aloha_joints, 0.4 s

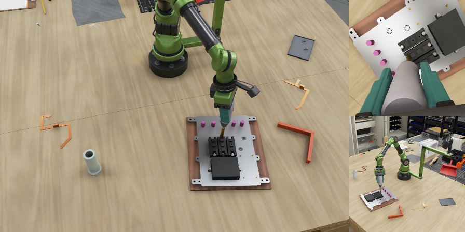R joints 25 26 43 93 -31 70 123, 447 88 182, 10 14 -98, 83 -56 0, 40. Camera 1047 -240 1033, -59 15 -79, 24 97 0
[0.434, 0.446, 0.747, 1.631, -0.546, 1.224, 2.154, 0.43]

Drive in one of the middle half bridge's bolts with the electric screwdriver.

[0.434, 0.445, 0.747, 1.640, -0.542, 1.214, 2.159, 0.32]
